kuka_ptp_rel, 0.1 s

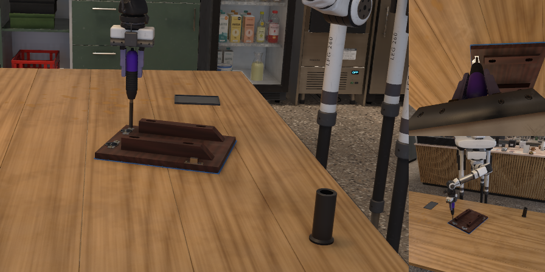R joints -12 109 107 91 70 74 -130, 717 -284 176, 1 0 -100, -84 55 0, 32. Torso joints 659. Base. Camera 1517 1317 591, -52 -80 -31, -85 53 5

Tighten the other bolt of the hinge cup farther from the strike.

PTP_REL {A1 0.06, A2 -0.08, A3 0.06, A4 -0.09, A5 0.04, A6 -0.02, A7 0.03}
GRIP(0.0)
